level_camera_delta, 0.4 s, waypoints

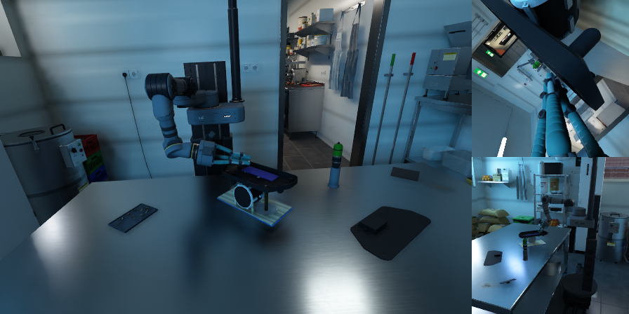R 29 359 852, 97 24 3, -24 97 -1, 12. Base. Camera 512, -2 37 93, 100 5 0

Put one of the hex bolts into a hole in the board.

R502508509500500500496 B500500500
